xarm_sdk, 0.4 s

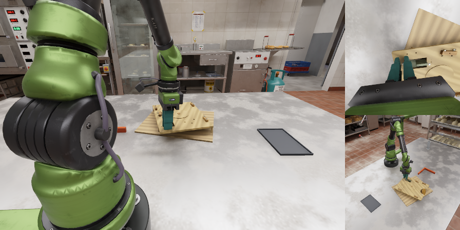R 312 -117 49, -1 6 -100, 98 22 0, 12. Camera -174 -122 314, 90 -2 -43, -3 -100 -1
arm.set_servo_cartesian([312.3, -116.7, 48.7, 179.9, -3.3, 102.6])
arm.set_gripper_position(108)

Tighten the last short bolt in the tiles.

arm.set_servo_cartesian([310.1, -116.9, 48.9, 179.7, -2.9, 111.5])
